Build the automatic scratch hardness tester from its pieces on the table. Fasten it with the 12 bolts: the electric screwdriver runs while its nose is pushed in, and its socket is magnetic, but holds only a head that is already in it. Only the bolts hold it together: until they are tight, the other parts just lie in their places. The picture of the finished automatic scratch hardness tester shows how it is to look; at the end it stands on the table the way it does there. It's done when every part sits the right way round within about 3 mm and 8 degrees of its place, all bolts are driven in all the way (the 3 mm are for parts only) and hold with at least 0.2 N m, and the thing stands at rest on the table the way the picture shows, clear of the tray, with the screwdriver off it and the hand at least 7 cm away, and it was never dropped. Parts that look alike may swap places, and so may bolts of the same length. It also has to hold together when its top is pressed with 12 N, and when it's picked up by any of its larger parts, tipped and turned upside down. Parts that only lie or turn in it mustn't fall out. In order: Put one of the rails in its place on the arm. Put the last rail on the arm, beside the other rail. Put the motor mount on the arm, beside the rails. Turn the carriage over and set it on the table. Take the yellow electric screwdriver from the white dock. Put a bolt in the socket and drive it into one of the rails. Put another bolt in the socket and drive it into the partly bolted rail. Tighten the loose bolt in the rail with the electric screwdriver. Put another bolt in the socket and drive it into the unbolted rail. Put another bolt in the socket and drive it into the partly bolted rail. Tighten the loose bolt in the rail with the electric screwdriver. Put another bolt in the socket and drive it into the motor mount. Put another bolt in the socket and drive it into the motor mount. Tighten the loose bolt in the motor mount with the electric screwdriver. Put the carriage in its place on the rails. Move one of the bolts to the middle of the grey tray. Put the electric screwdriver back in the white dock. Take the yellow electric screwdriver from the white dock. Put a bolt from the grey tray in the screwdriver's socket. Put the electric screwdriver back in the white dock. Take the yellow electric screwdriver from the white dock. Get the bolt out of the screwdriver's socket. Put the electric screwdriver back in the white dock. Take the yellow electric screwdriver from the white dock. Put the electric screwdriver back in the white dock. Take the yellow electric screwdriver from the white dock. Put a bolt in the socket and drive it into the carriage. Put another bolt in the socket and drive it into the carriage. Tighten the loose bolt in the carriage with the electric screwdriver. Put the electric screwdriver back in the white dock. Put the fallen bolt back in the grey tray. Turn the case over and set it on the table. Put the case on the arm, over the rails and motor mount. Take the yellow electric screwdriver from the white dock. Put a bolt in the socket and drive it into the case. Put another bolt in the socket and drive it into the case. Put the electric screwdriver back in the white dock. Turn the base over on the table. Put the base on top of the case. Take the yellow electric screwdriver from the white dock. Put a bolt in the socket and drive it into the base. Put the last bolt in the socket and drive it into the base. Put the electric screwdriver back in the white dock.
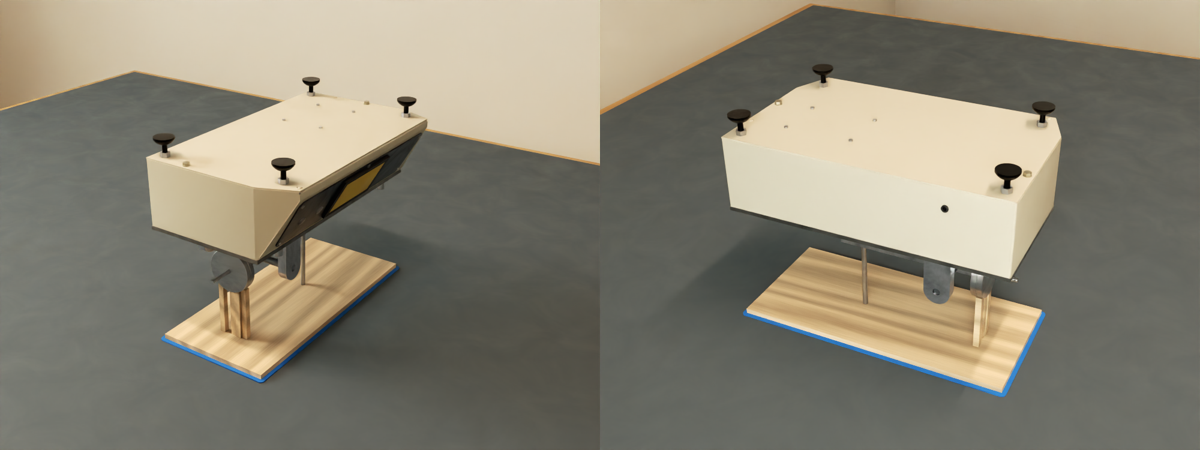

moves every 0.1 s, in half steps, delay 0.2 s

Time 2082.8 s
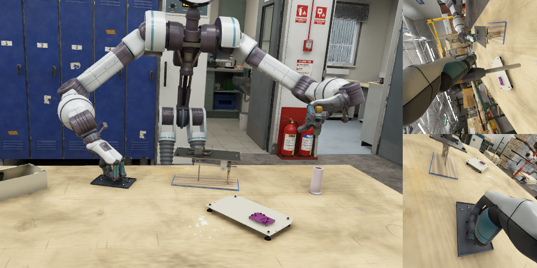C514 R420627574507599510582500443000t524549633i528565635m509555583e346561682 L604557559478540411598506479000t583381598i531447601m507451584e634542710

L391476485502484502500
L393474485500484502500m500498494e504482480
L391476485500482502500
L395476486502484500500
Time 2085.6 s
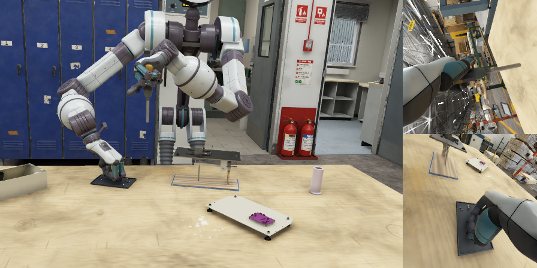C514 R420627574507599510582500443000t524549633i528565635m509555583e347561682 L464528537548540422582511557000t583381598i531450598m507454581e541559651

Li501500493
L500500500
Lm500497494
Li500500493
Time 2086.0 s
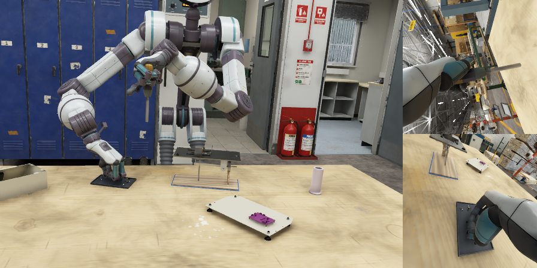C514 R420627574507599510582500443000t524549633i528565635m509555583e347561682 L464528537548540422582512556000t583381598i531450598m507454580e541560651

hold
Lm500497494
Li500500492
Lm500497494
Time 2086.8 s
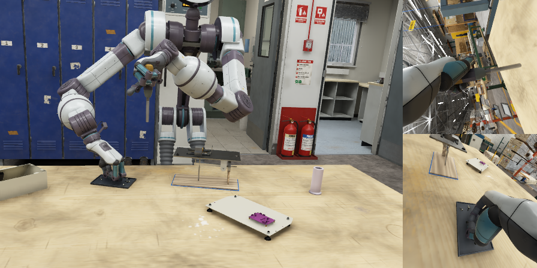C514 R420627574507599510582500443000t524549633i528565635m509555583e347561682 L464528537548540422582512556000t583381598i531452597m507455579e541560651

hold
hold
Lm500497494
hold
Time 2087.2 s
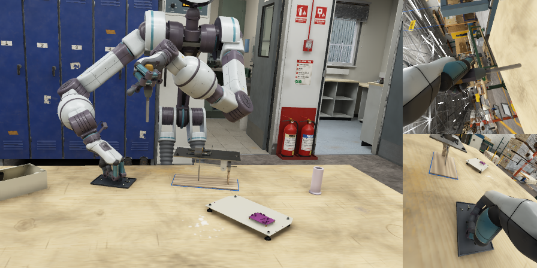C514 R420627574507599510582500443000t524549633i528565635m509555583e347561682 L464528537548540422582512556000t583381598i531452597m507455579e541560651

hold
Li501499492
hold
hold
Li500499492
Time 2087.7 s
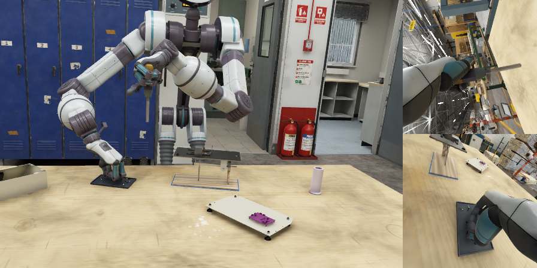C514 R420627574507599510582500443000t524549633i528565635m509555583e347561682 L464528537548540422582512556000t583381598i531452597m507455579e541560651

Lm500497494
hold
hold
Li501499492m500496494
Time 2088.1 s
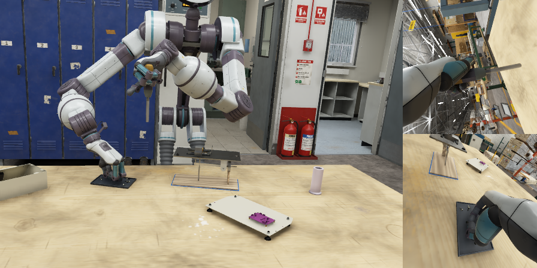C514 R420627574507599510582500443000t524549633i528565635m509555583e347561682 L464528537548540422582512556000t583381598i531453596m507456578e541560651

hold
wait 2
Li500499492
hold
hold
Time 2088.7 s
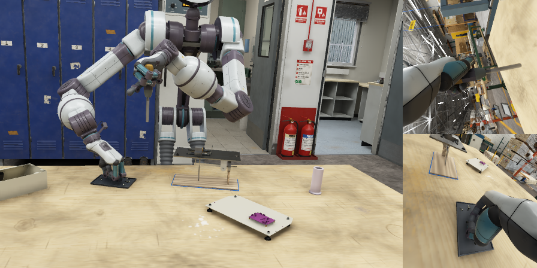C514 R420627574507599510582500443000t524549633i528565635m509555583e347561682 L464528537548540422582512556000t583381597i531453596m507456578e541560651

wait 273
R500498500
R500488500500502500500 L500498502
R503474496502506498500
R510456492505516497500 L502498502
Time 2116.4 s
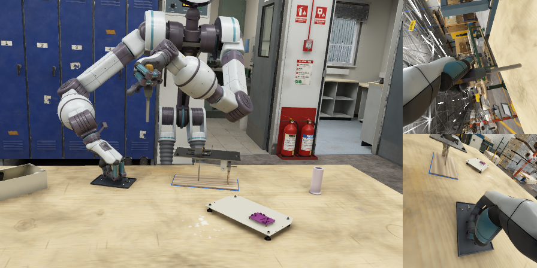C514 R420627574507599510582500443000t524549633i528565635m509555583e347561682 L464528537548540422582512556000t583381598i531453596m507456578e541560651

R520442483514524492500 L502498502
R529432475526530483500 L502498502
R537430466536532472500 L500498502
R542432461544530464500
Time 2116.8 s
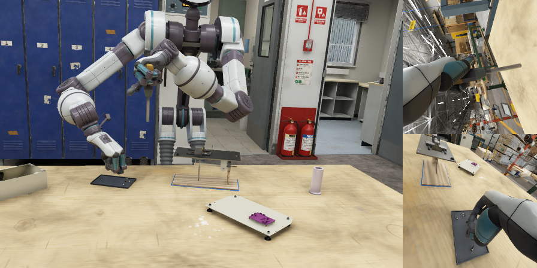C514 R424617572513598516574501432000t524549633i528565635m509555583e346559681 L464528537548540422582512556000t583381597i531453596m507456578e541560651

R542432461545526458500 L500498502
R542434463543524455500
R539436465542524453500
R541436465540526453500
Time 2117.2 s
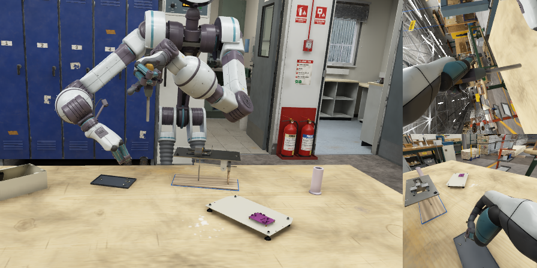C514 R434602565544581538559507419000t524549633i528565635m509555583e354561671 L464528537548540422582512556000t583381597i531453596m507456578e541560651

R541436467536526450500 L502498500
R543436470533526447500
R544438472531526447500 L502498502
R544442474529526446500
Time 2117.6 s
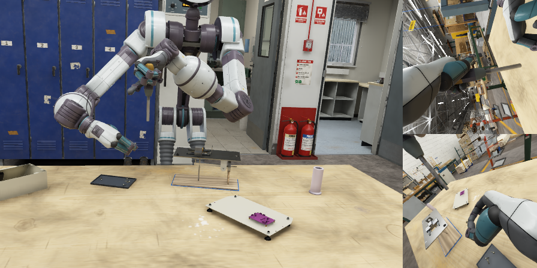C514 R444586558575547546547512412000t525549633i528565635m509555583e363566666 L464528538548540422582512556000t583381598i531453596m507456578e541560651

R539450477524522452500 L501496504500500502500
R529466485515516464500
R520478492508512477500
R509490496
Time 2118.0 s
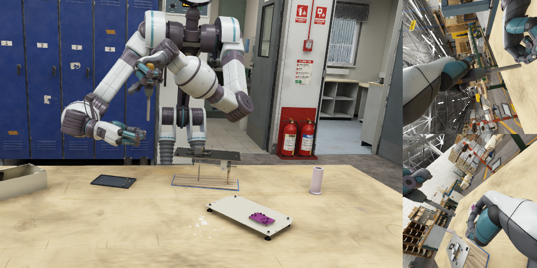C514 R453573552592509538537514408000t525549633i528565635m509555583e374575668 L465527538548540422582512556000t583381597i531453596m507456578e542560651

hold
hold
hold
hold
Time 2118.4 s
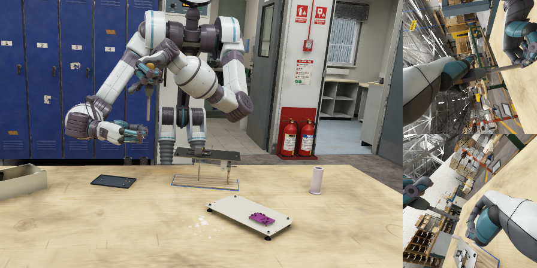C514 R455570551594502535534514407000t525549633i528565635m509555583e377578669 L465527538548540422582513556000t583381598i531453596m507456578e542560651

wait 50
Ri500498500
hold
hold
hold
hold
hold
R502496502m500500501
R504492503m500500502
R506488503
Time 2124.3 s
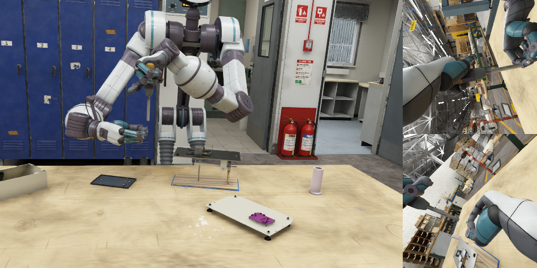C514 R455570551594502535534514407000t525549633i528565635m509555583e377578669 L465527538548540422582513556000t583381597i531453596m507456578e542560651

R506482503
R506480503m500500501
R506482503
R504488503
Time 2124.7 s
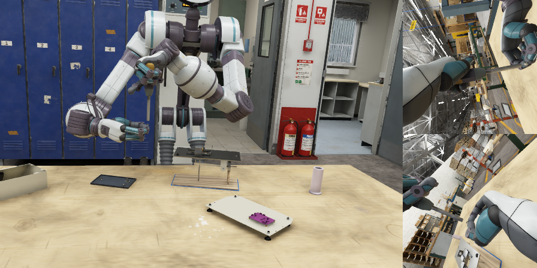C514 R456567552594502535534514407000t525549633i528565635m509555585e377578669 L465527538548540422582513556000t583381597i531453596m507456578e542560651

R502492500
R500494498
R500494500e492494498
hold
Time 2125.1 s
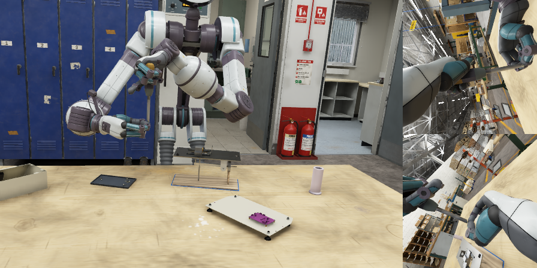C514 R456565552594502535534514407000t525549633i528565635m509555585e376578669 L465527538548540422582513556000t583381598i531453596m507456578e542560651

R498496500 Lm500496494
R498498500
R498496502
R499498504
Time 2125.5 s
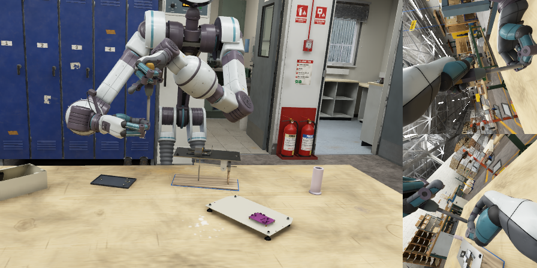C514 R456565552594502535534514407000t524549633i528565636m509555585e375577669 L465527538548540422582513556000t583381597i531453596m507456578e542560651

R499498504
R502498502
R504498501
R504500499
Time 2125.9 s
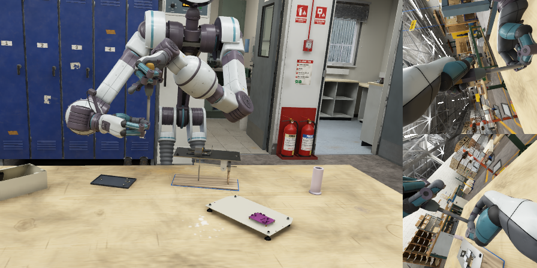C514 R456564553594502535534514407000t524549633i528565636m509555585e375577669 L465527538548540422582513556000t583381597i531453596m507456578e542560651

R503500496
hold
R498498498
R496498497
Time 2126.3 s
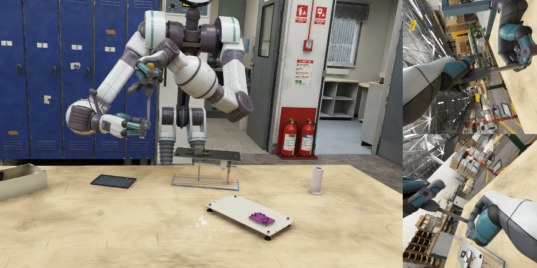C514 R457564552594502535534514407000t524549633i528565636m509555585e375577669 L465527538548540422582513556000t583381597i531453596m507456578e542560651

R496498499
R498498502
R499496504
hold
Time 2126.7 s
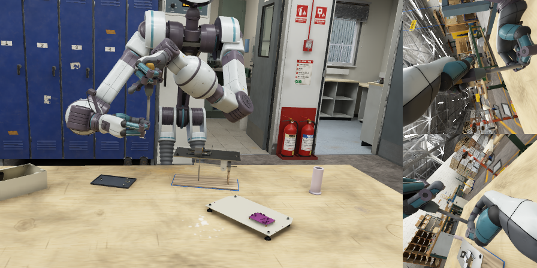C514 R456564552594502535534514407000t524549633i528565636m509555585e375577669 L465527538548540422582513556000t583381597i531453596m507456578e542560651

hold
R500500500
hold
hold
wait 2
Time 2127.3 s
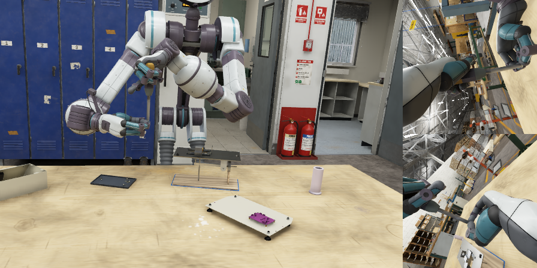C514 R456564552594502535534514407000t524549633i528565636m509555585e375577669 L465527538548540422582512556000t583381597i531454596m507456578e541560651

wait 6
R500496500i500498499
R500494500
R500492500
R500492502 Li501499492
R500492502 Lm500496494
hold
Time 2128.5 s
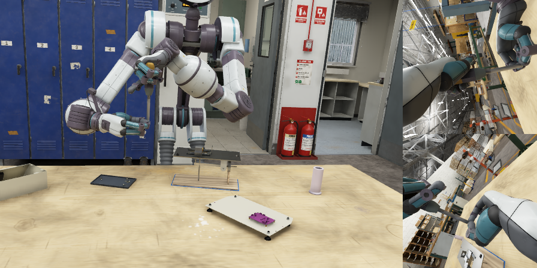C514 R456563552594502535534514407000t523549633i528565636m509555585e375577669 L465527538548541422582513556000t583381597i531454596m507456578e541560651

R500494500
R500492500 Lm500496494
hold
hold
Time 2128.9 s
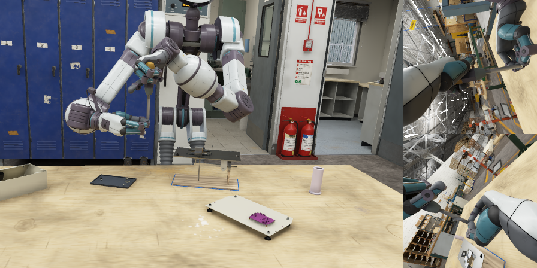C514 R456563552594502535534514407000t523549633i528565636m509555585e375576669 L464527538547541422582513556000t583381597i531454596m507456577e541560651

Lm500496494
R502494500
R502492500
Li500499492m500496494
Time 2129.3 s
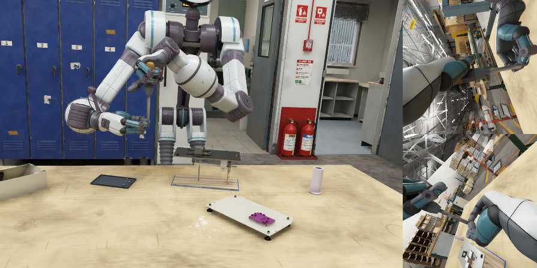C514 R456562552594502535534514407000t522549633i528565636m509555585e375576669 L464527538547541422582512556000t583381597i531454595m507456577e541560651

L500506500
hold
R500494502 Li501499492m500496494
hold
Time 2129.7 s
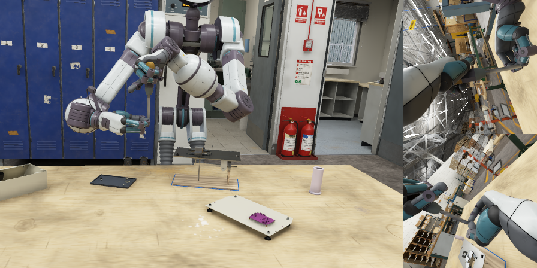C514 R456562552594502535534514407000t522549633i528565636m509555585e375576669 L464527538547542422582512556000t583381597i531455595m507457576e541559651

Li501499492m500496494
Lm500496494
Li501498491
Lm500496494
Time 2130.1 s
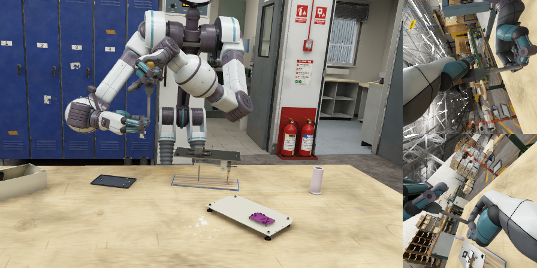C514 R456562552594502535534514407000t521549633i528565636m509555586e374576669 L464527538547542422582512556000t583381597i531456595m507457576e541559651

Rt505504498e542526502 Li501498492
hold
Li500498492m500496494
hold
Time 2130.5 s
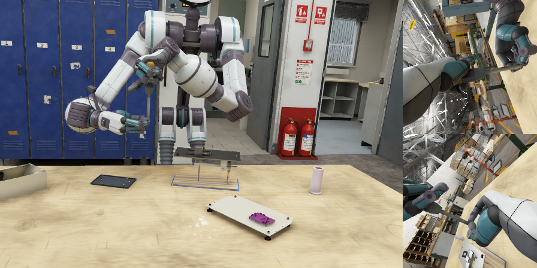C514 R456561552594502534534514407000t521549633i528565636m509555586e377578669 L464527538547542422582512556000t583381598i531456594m508458575e541559651

hold
R500498500t504503499 Li501498492
R502498498t504502499i500498499
R502502498
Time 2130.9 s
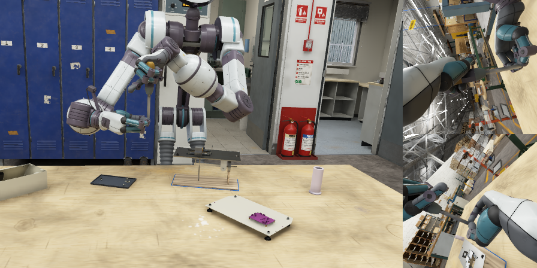C514 R456561552594502535534514407000t521549633i528565636m509555586e380580669 L464527538547542422582512556000t583381598i530456593m508458574e541559651

R502512498
R502520500m500500501
R500528500
R498536500
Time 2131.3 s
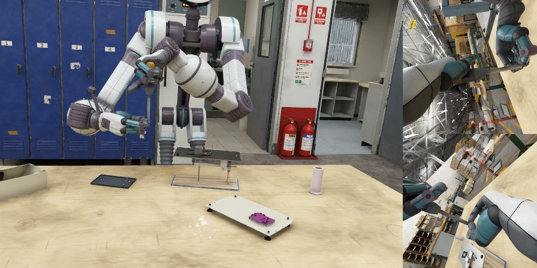C514 R456563552594502535534514407000t521548634i528565636m509555586e380580669 L464527538547542422582512556000t583381598i531456593m508458574e541560651

R500532500
R502524500
hold
R500504502
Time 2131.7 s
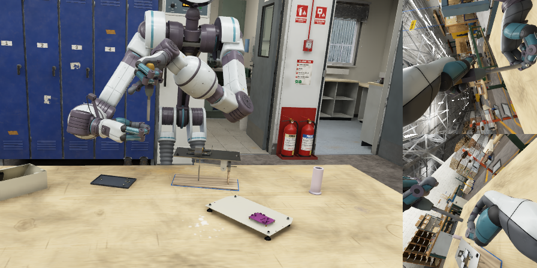C514 R456569552594502535534514407000t524549633i528565636m509555586e382581670 L465528538548540422582512556000t583381598i531456593m508458574e542560651

hold
hold
R500500500
hold
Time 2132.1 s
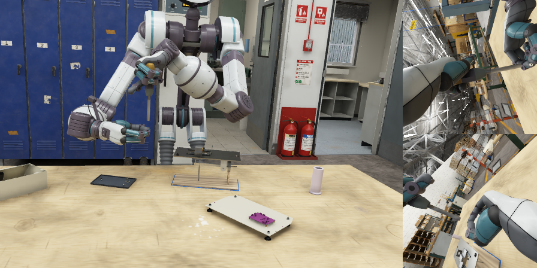C514 R456570552594502535534514407000t525549633i528565636m509555586e382581670 L464527538548540422582513556000t583381598i531456593m508458574e542560651

hold
hold
hold
hold
hold
hold
hold
hold
hold
hold
hold
hold
hold
hold
hold
hold
hold
hold
hold
hold
hold
hold
hold
hold
hold
Rt500502499
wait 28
R500498500t500503498i501497498
R500494500t500506497i501494497m500500499
R500488502t501508496i502492495m500500496
R498482502
R497478504m500500496
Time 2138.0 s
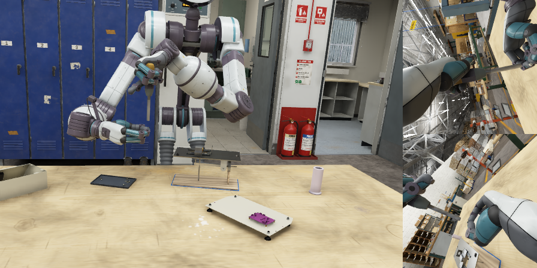C514 R456570552594502535534514407000t524549633i528565636m509555586e382581670 L464527538548540422582513556000t583381598i531456593m508458574e542560651

R497478504t501506497i501494497m500501497
R498482502t501503498i500497498m500500499
R498488500m500500502
R500492500m500499504
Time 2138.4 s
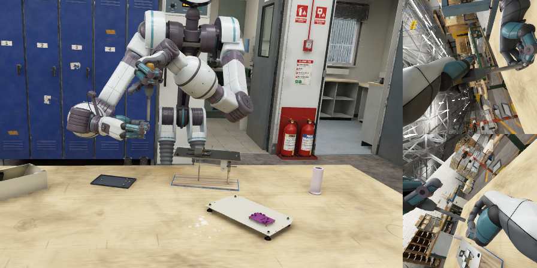C514 R456566552594502535534514407000t524550633i529565635m509555581e381581670 L464527538548540422582513556000t583381598i531456593m508458574e542560651

Rt501503499
R500494502m500500503
R498496500
R498496500m500500501
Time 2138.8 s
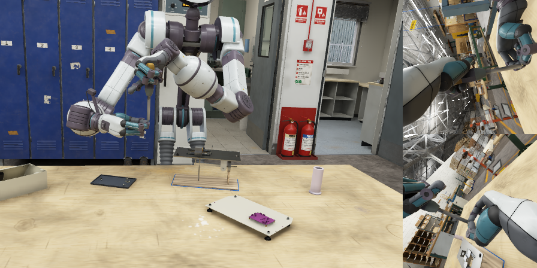C514 R456564552594502535534514407000t523549633i528565635m509555584e380580670 L464527538548540422582513556000t583381598i531456593m508458574e542560651

R498498502
R499498504
R499498504
R501498504
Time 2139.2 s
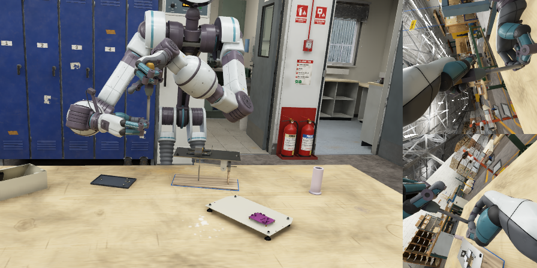C514 R455564552594502535534514407000t523549633i528565635m509555586e380580670 L464527538548541422582513556000t583381598i531456593m508458574e541560651

R504498503t503503498
R504498501 Li501498492
R503498496
hold
